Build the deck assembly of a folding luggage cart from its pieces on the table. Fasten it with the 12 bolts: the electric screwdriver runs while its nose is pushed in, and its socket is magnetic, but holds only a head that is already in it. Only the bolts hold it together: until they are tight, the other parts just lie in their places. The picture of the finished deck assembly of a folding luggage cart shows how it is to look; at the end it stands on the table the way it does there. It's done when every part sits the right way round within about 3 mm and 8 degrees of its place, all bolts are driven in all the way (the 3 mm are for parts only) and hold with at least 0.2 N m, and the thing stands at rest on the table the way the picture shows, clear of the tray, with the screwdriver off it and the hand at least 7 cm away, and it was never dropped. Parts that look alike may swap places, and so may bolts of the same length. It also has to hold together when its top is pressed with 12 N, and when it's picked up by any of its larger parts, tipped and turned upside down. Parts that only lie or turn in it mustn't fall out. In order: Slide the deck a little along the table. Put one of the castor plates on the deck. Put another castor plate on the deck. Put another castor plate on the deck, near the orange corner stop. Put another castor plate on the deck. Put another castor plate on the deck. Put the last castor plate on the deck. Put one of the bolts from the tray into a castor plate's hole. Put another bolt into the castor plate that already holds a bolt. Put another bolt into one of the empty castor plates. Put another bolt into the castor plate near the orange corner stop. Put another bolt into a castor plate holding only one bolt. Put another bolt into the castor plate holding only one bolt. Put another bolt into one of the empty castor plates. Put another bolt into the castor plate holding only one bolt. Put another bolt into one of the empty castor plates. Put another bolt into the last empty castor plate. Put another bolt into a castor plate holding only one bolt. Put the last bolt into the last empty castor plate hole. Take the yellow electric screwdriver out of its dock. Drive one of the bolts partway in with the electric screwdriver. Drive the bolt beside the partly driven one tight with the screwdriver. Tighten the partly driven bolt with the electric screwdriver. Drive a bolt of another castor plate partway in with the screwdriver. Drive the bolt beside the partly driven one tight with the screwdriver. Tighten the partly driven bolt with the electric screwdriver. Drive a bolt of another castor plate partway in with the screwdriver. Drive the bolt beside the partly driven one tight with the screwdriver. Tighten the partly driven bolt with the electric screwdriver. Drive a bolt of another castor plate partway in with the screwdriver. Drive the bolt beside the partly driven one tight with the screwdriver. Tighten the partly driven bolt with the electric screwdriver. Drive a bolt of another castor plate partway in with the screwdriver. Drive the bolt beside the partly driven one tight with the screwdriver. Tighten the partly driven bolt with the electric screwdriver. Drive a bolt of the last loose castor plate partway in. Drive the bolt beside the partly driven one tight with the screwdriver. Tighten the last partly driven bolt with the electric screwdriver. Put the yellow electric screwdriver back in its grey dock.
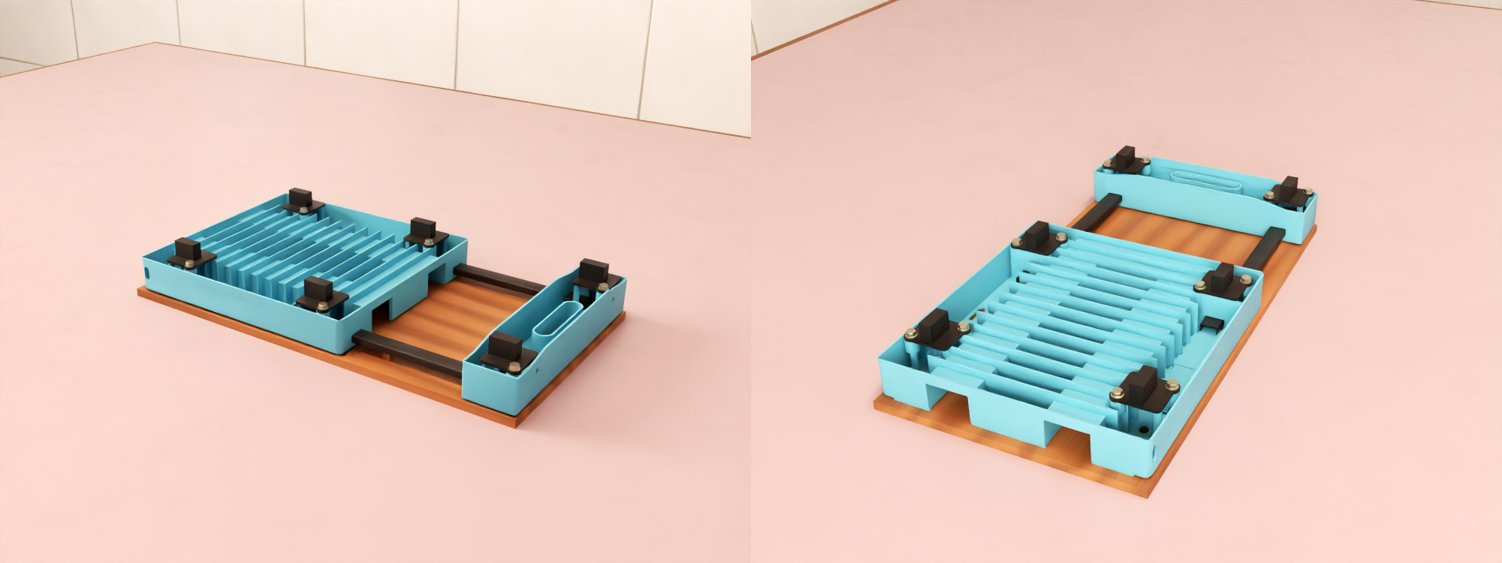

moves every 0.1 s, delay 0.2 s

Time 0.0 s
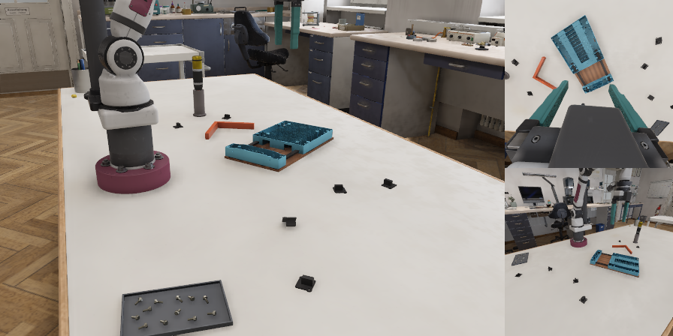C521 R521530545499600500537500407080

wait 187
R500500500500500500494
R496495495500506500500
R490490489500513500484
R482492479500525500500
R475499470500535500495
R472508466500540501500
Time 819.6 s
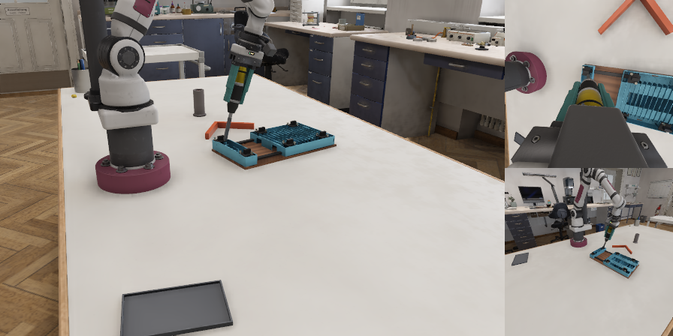C521 R487567547471595492579529555034

R507504505497500504500
R506504504498500503500
R506504504498501503500
R506504504498500503500
R505504504499500503500
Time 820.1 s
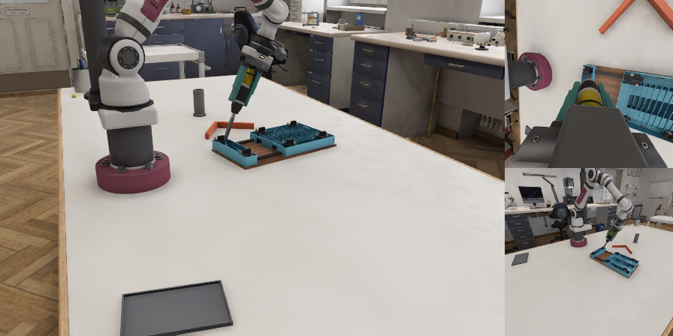C521 R490568549461591484575541552034

R505503503499500502500
R504502502500500501500
R502500501
R500498500
R498496499
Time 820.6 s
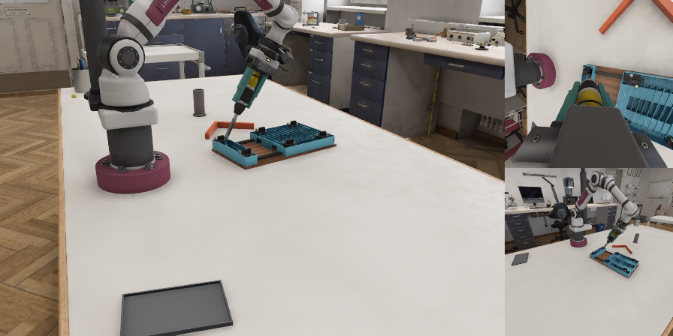C521 R492569550454587480572549550034

R497491498501500497500
R496486497503500495500
R491484496506500492500
R486486495508500490500
R480490495509500487500
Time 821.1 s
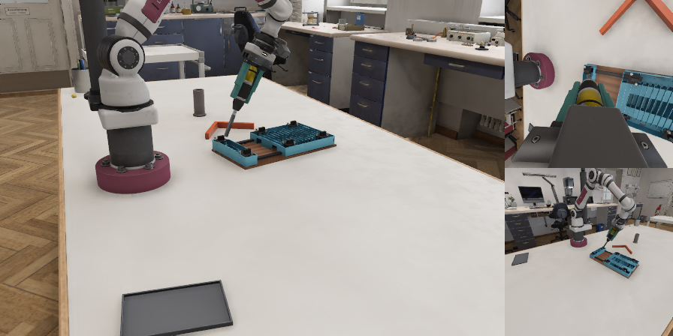C521 R491565549460590484575542552034

R475492495510500486500
R473494496510500486500
R473495498509500487500
R477497499508500489500
R483498499506500492500
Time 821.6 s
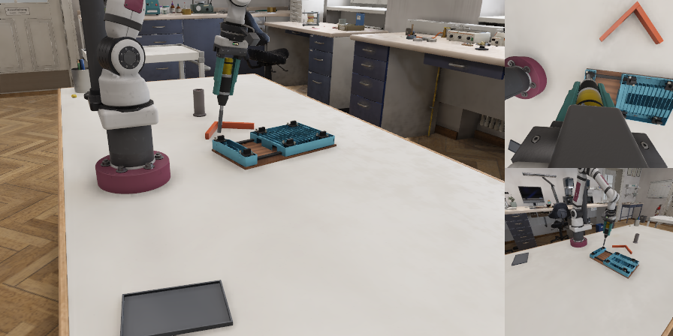C521 R479561547485599501582512556034

R490498499503500496500
hold
hold
hold
hold
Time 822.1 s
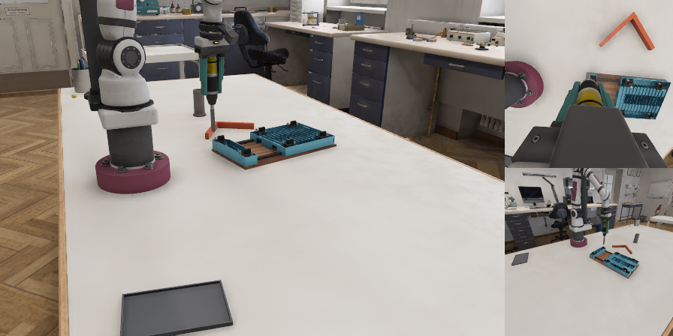C521 R473561547495600508582499557034

hold
hold
hold
hold
hold
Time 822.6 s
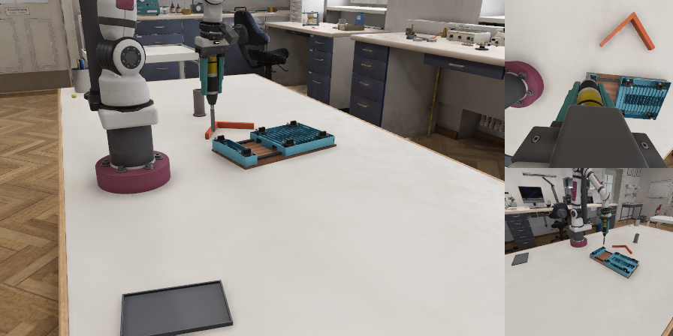C521 R473561547495600508582499557034

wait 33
R501501499
R502503497
R502503496
R502503496
R502504497
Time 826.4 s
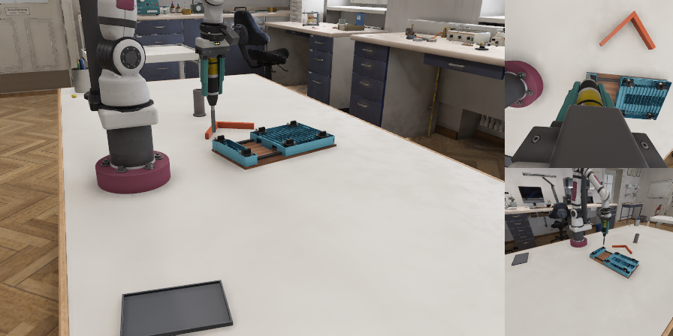C521 R473562546495600508582499557034

R501505499
R500505500
R499504500
R500503500
hold
